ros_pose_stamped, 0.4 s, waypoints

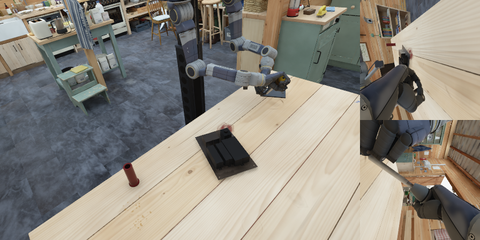R 633 -43 957, 83 19 -53, 3 93 37, 0, tips 36 63 103, 20 35 71, 6 34 70, -9 31 65, -22 31 61. L 502 4 856, 69 -14 -71, 41 89 22, 0, tips 18 -40 107, 19 -52 108, 7 -45 63, -10 -43 56, -22 -42 51. Base. Camera 1006 -996 1562, -63 46 -62, 66 74 -12
right_pose: {position: {x: 0.6327, y: -0.0434, z: 0.9569}, orientation: {x: 0.099, y: 0.868, z: 0.160, w: 0.459}}
right_gripper: {position: 0.0000}
right_thumb: {thumb_x: 0.0357, thumb_y: 0.0627, thumb_z: 0.1032}
right_index: {index_x: 0.0196, index_y: 0.0354, index_z: 0.0715}
right_middle: {middle_x: 0.0055, middle_y: 0.0340, middle_z: 0.0700}
right_ring: {ring_x: -0.0087, ring_y: 0.0311, ring_z: 0.0648}
right_little: {little_x: -0.0219, little_y: 0.0311, little_z: 0.0610}
left_pose: {position: {x: 0.5016, y: 0.0036, z: 0.8555}, orientation: {x: 0.237, y: 0.893, z: 0.022, w: 0.382}}
left_gripper: {position: 0.0000}
left_thumb: {thumb_x: 0.0176, thumb_y: -0.0399, thumb_z: 0.1066}
left_index: {index_x: 0.0194, index_y: -0.0522, index_z: 0.1077}
left_middle: {middle_x: 0.0067, middle_y: -0.0446, middle_z: 0.0628}
left_ring: {ring_x: -0.0097, ring_y: -0.0426, ring_z: 0.0561}
left_little: {little_x: -0.0218, little_y: -0.0416, little_z: 0.0511}
base: {forward: 0.0000, left: 0.0000, turn_left: 0.000}

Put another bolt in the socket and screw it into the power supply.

right_pose: {position: {x: 0.6293, y: -0.0547, z: 0.9525}, orientation: {x: 0.150, y: 0.882, z: 0.073, w: 0.440}}
right_thumb: {thumb_x: 0.0345, thumb_y: 0.0656, thumb_z: 0.1018}
right_index: {index_x: 0.0209, index_y: 0.0433, index_z: 0.0562}
right_middle: {middle_x: 0.0047, middle_y: 0.0439, middle_z: 0.0609}
right_ring: {ring_x: -0.0091, ring_y: 0.0410, ring_z: 0.0538}
right_little: {little_x: -0.0206, little_y: 0.0406, little_z: 0.0508}
left_pose: {position: {x: 0.5033, y: 0.0055, z: 0.8567}, orientation: {x: 0.182, y: 0.893, z: 0.108, w: 0.397}}
left_thumb: {thumb_x: 0.0206, thumb_y: -0.0576, thumb_z: 0.0941}
left_index: {index_x: 0.0228, index_y: -0.0364, index_z: 0.0961}
left_middle: {middle_x: 0.0067, middle_y: -0.0447, middle_z: 0.0628}
left_ring: {ring_x: -0.0106, ring_y: -0.0422, ring_z: 0.0558}
left_little: {little_x: -0.0215, little_y: -0.0416, little_z: 0.0511}
base: {forward: -0.0001, left: -0.0001, turn_left: 0.000}
